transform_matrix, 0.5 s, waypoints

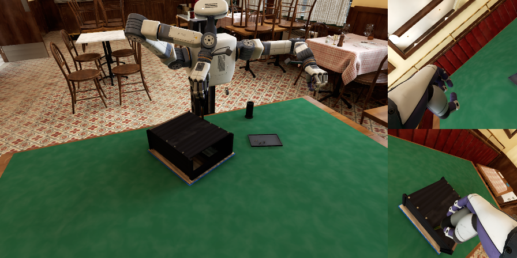R 483 -198 1011, 0 4 -100, 69 -73 -3, 25, tips 15 23 124, 24 62 125, 7 65 125, -11 44 56, -22 41 51. L 559 340 964, 48 -13 -87, -84 23 -50, 6, tips 17 -32 106, 18 -62 108, 6 -43 74, -10 -40 66, -21 -39 60. Base. Camera 1361 -492 1441, -80 22 -55, 29 96 -4
right matrix: 0.726 0.688 0.003 0.483 0.687 -0.726 0.040 -0.198 0.030 -0.026 -0.999 1.011; gripper: 0.025; thumb: 0.015 0.023 0.124; index: 0.024 0.062 0.125; middle: 0.007 0.065 0.125; ring: -0.011 0.044 0.056; little: -0.022 0.041 0.051
left matrix: -0.258 -0.838 0.480 0.559 -0.966 0.226 -0.125 0.340 -0.003 -0.496 -0.868 0.964; gripper: 0.006; thumb: 0.017 -0.032 0.106; index: 0.018 -0.062 0.108; middle: 0.006 -0.043 0.074; ring: -0.010 -0.040 0.066; little: -0.021 -0.039 0.060
base: 0.000 0.000 0.000

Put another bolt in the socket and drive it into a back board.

right matrix: 0.726 0.687 0.003 0.483 0.687 -0.726 0.040 -0.198 0.029 -0.027 -0.999 1.016; gripper: 0.010; thumb: 0.019 0.049 0.116; index: 0.021 0.052 0.121; middle: 0.005 0.051 0.119; ring: -0.011 0.044 0.055; little: -0.021 0.041 0.051
left matrix: -0.258 -0.839 0.480 0.559 -0.966 0.226 -0.125 0.340 -0.003 -0.496 -0.868 0.964
